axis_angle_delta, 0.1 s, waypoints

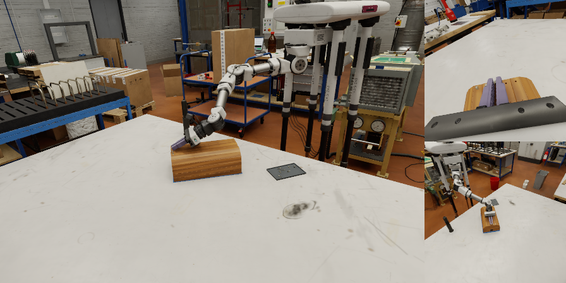R 1031 21 128, 82 -36 -45, -40 -92 1, 6. Base. Camera 1449 1051 661, -47 -77 -42, -84 54 -5

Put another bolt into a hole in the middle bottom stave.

position: 0.0 0.0 0.0; rotation: -0.19 -0.98 -0.02 0.7; gripper: 2.0
base: 0.1 0.0 0.0
